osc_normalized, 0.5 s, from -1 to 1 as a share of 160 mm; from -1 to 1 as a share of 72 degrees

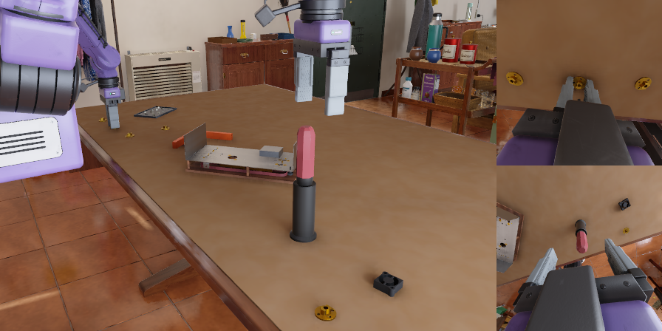R 470 -329 1002, 0 0 -100, -21 -98 0, 94. L 365 587 776, 0 0 -100, -5 -100 0, 24. Base. Camera 10 -875 1155, 48 80 -35, 85 -52 -2

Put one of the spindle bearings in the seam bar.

[0.000, 0.000, 0.000, 0.000, 0.000, 0.000, -1.00, 0.000, 0.000, -0.003, 0.000, 0.000, 0.000, 0.48, 0.000, 0.000, 0.000]
